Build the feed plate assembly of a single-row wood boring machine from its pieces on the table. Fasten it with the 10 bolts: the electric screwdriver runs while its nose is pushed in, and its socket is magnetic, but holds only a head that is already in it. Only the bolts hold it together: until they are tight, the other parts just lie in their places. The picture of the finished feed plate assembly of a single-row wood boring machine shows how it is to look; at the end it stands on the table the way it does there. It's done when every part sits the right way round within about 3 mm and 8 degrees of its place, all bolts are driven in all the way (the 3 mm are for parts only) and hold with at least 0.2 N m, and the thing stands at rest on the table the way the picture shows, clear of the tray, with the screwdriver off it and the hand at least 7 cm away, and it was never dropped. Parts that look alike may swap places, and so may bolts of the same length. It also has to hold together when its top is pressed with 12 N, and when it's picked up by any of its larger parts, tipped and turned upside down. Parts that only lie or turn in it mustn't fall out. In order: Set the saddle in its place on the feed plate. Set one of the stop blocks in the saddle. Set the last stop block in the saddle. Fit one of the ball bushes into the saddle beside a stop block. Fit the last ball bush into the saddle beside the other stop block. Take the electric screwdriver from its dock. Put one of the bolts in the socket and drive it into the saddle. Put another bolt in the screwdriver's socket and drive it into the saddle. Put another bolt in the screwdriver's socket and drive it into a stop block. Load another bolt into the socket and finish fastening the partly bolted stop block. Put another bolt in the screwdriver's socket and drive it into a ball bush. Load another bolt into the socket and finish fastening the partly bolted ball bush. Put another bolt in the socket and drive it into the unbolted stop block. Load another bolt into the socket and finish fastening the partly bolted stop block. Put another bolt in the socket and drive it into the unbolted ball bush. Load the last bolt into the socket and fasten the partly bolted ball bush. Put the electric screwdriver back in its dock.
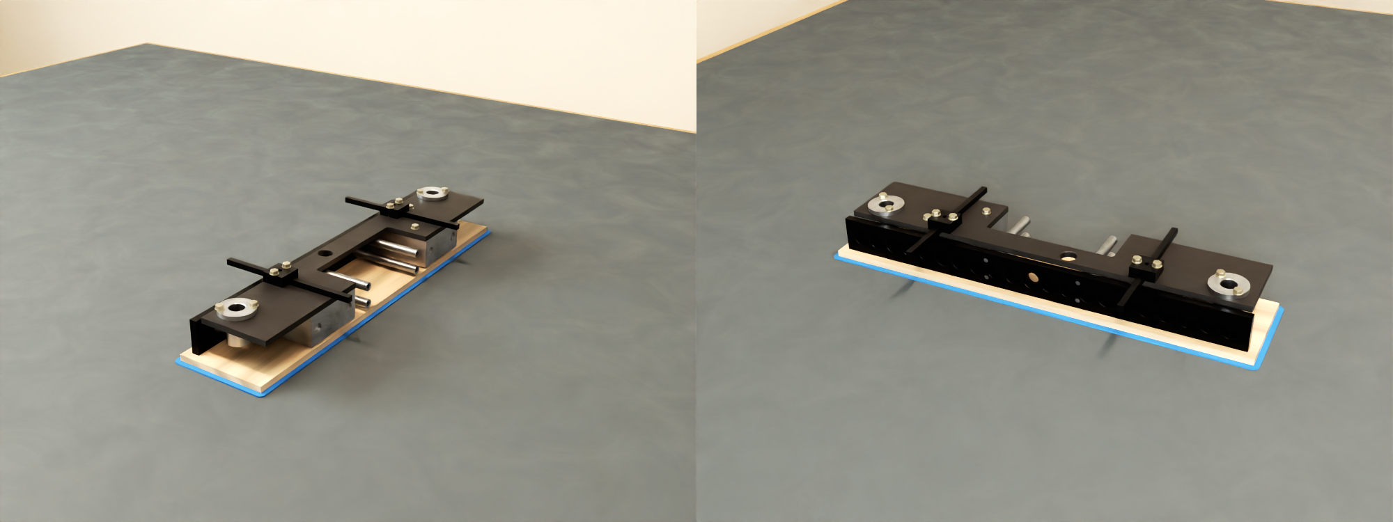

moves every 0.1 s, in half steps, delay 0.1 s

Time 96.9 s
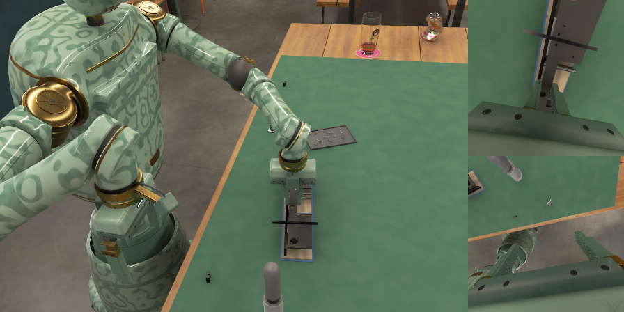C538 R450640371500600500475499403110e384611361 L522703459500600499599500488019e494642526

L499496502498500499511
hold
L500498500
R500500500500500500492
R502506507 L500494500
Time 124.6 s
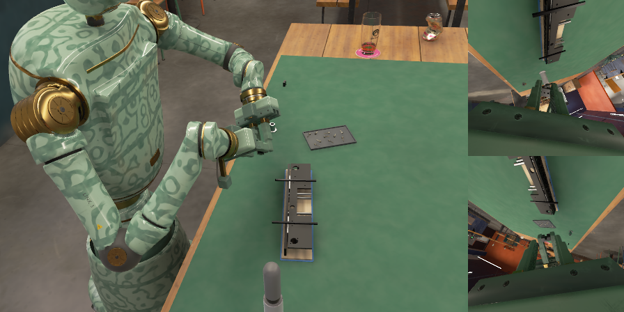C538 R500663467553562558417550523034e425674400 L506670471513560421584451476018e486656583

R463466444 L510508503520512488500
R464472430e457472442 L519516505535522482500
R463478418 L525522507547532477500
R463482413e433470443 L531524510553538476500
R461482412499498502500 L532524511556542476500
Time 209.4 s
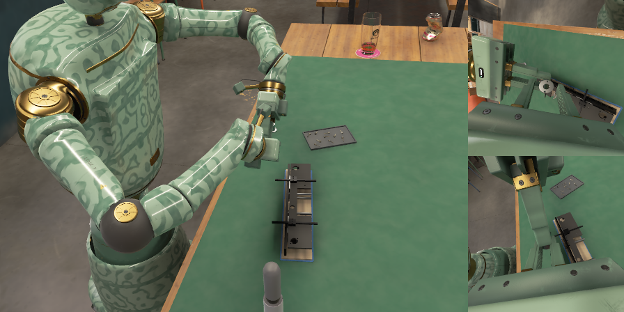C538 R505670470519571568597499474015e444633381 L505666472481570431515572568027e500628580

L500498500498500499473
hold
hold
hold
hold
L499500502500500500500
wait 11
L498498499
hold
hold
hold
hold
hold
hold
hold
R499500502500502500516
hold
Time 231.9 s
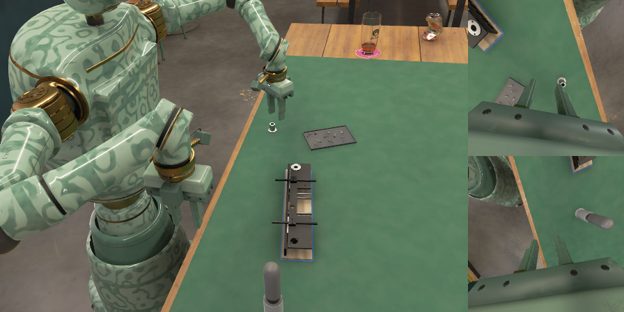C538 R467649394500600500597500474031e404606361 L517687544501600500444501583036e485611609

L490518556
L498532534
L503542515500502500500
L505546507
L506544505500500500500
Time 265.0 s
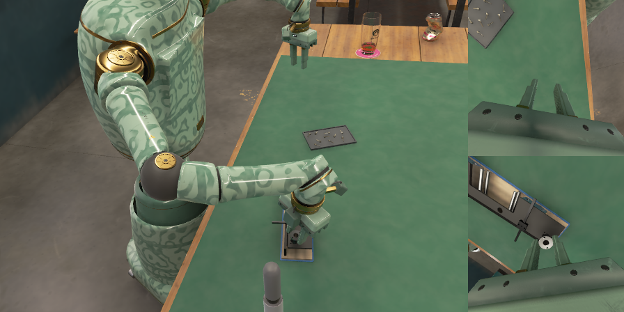C538 R521697425486598516561521424027e457630408 L541674593500600500430500571033e504622655

R498502499491500492500
R498502499488500490500
R499502502486500489500
R497504503483502489500
R496504502485500487500
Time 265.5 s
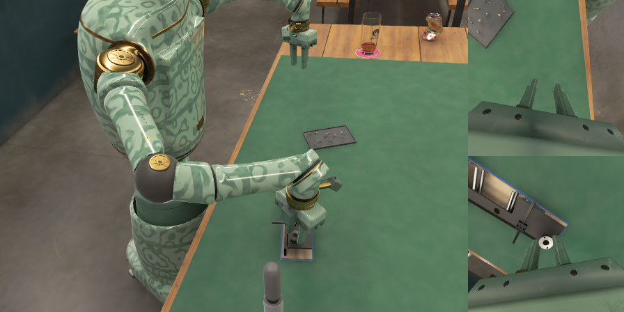C538 R520698425494600506562509422027e454629406 L541674593500600500430500571033e504622655

R496504502489500491500
R497506500495500496500
R497508500
R499508502
R500508500
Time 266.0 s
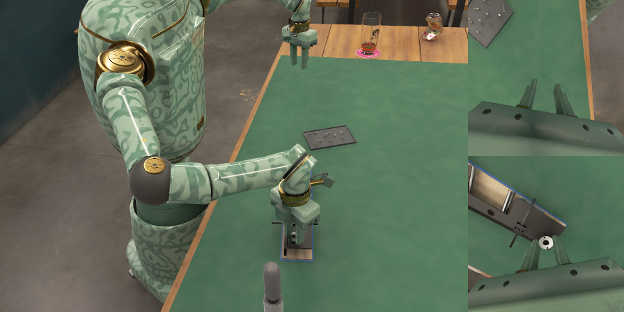C538 R520700426500600500563500422027e452630406 L541674593500600500430500571033e504622655

R500508500
R499508502
R499506502
R498504499
R498504499
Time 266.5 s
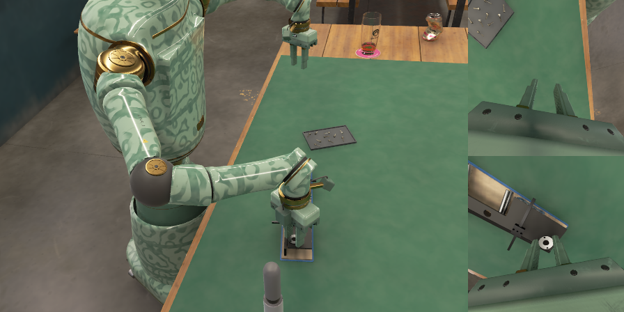C538 R520702426500600500563500422027e452631406 L541674593500600500430500571033e504622655

hold
R500502500
hold
hold
hold
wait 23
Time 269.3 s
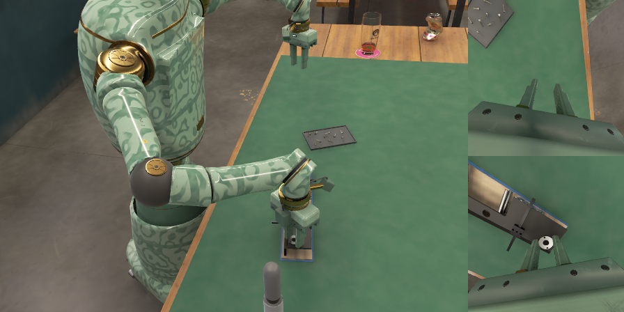C538 R520702426500600499563500422027e452631406 L541674593500600500430500571033e504622655

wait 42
R500500500
R500498500500500500514
R500498500500500500511
hold
hold
R499496502
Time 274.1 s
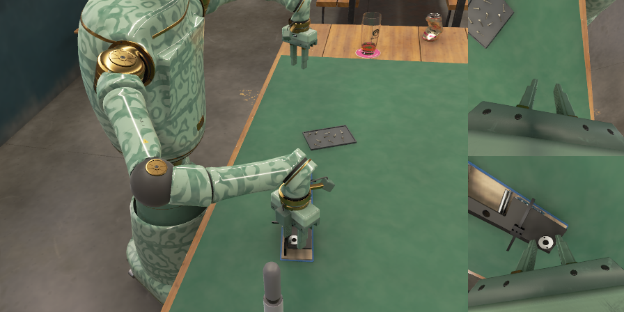C538 R520702426500600499563500422038e452631406 L541674593500600500430500571033e504622655

R499490502
R498480499
R498466499
R500454497500500500505e498472493
R494448488
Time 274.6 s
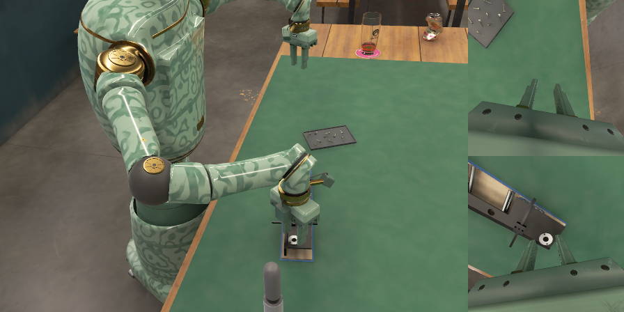C538 R520696425500600499563500422038e452627405 L541674593500600500430500571033e504622655

R492446472500498500500
R485444455500496500500
R481440441500496500508
R479438434500496500500
R478440433499496502503
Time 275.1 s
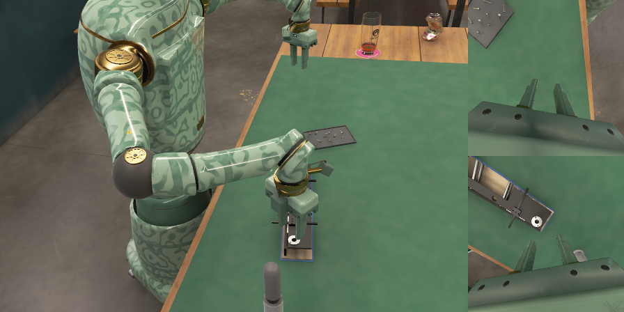C538 R516681414500600499565499424046e444620401 L541674593500600500430500571033e504622655

R478440433499496502500
R478440433502494501503
R478440433
R478440433500496500500
R476442434497496500500
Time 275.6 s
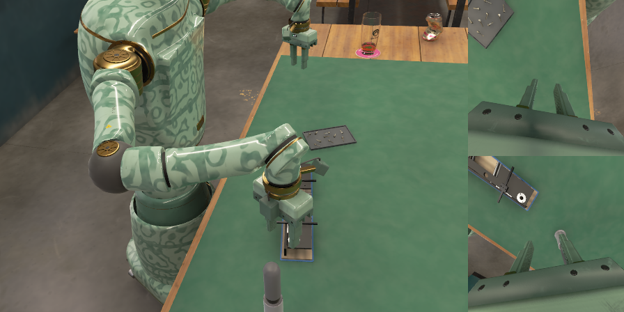C538 R510664395500600500568500427052e437614400 L541674593500600500430500571033e504622655

R478444435497496500504
R480452440500496500500
R484468450500496500500
R490494468
R494512482
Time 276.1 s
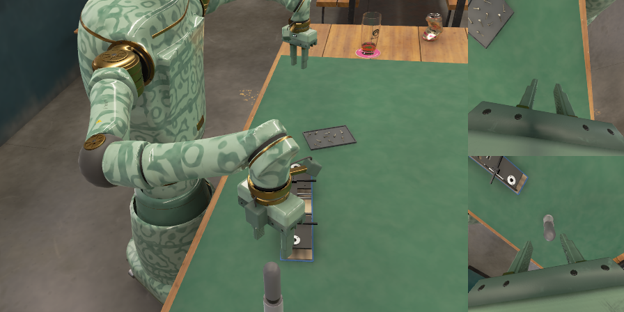C538 R505652380500600500571500429056e436611399 L541674593500600500430500571033e504622655

R496518492
R498516499
R500508500
hold
hold
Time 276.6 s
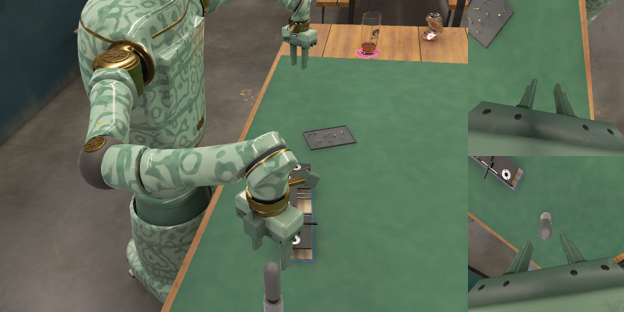C538 R505656378500600500571500429056e436612399 L541674593500600500430500571033e504622655

hold
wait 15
R499504502
R499512502
R497524500
R497536500
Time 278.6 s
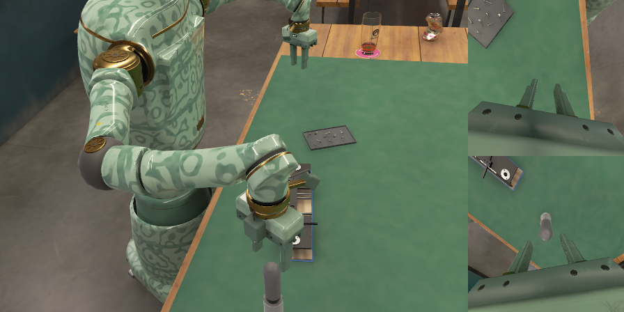C538 R504659378500600499571500429056e435613399 L541674593500600500430500571033e504622655

R497544500
R498548499
R500548500
R499548502
R499546502
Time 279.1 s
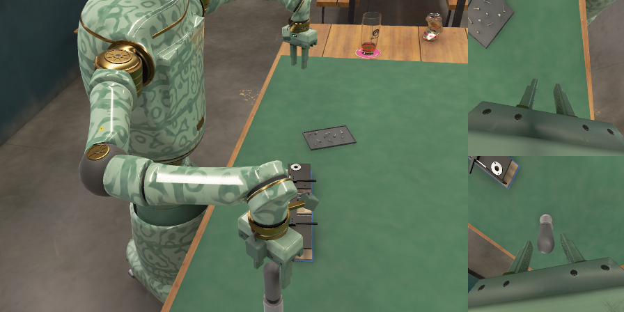C538 R504672378500600500571500429056e435617399 L541674593500600500430500571033e504622655

R500542500
R500536500
R499528502
R497520500
R500514500
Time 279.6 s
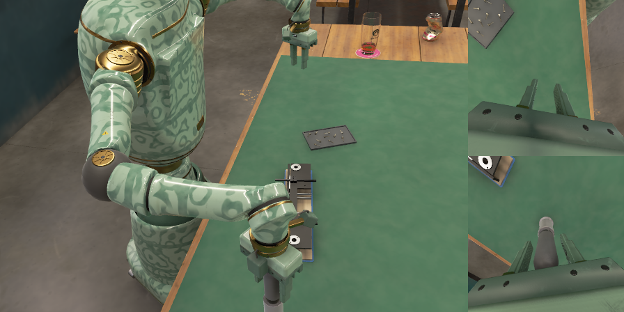C538 R504681378500600500571500429056e435620400 L541674593500600500430500571033e504622655

R500506500
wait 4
R500500500
hold
R500500500500498500460
R500498500500498500460
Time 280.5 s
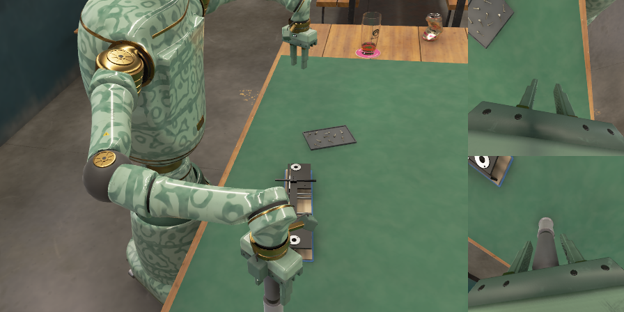C538 R504683378500600500571500429053e435620400 L541674593500600500430500571033e504622655

R499498502500500500462
hold
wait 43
R500496500
R498486499
R498472499
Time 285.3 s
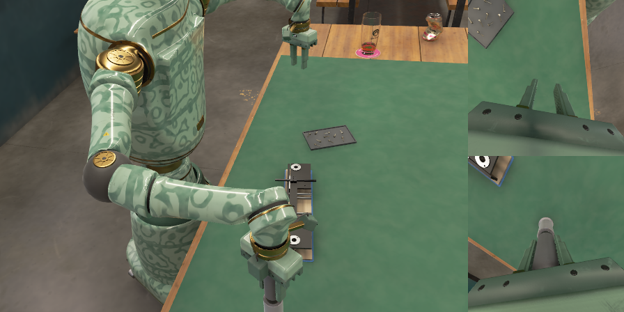C538 R504682378500600500571500430033e435620400 L541674593500600500430500571033e504622655

R499452502
R500438503
R499434502
R499434502
R499432502
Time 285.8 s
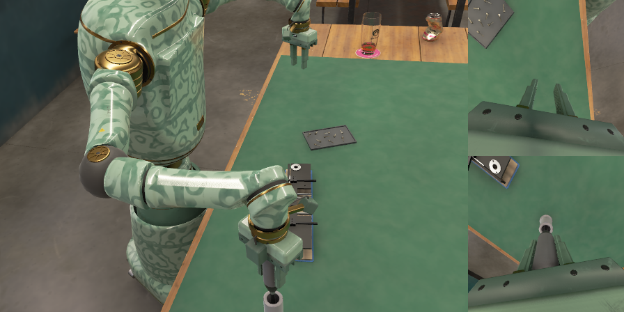C538 R504668378500600499571500430033e434616399 L541674593500600500430500571033e504622655

R499434504
R501438511
R505448525
R511462550
R516476572e507484501
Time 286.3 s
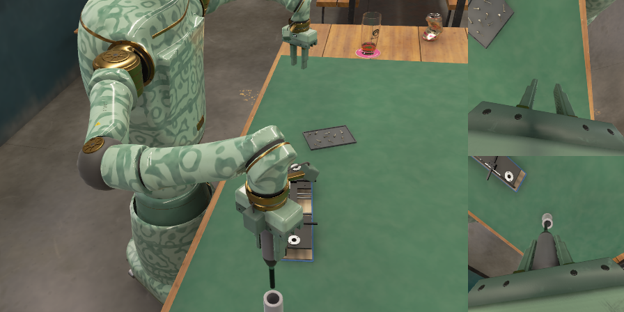C538 R505653381500600499571500430033e435612399 L541674593500600500430500571033e504622655

R520486586
R522492596
R525494603
R523492601
R521490600
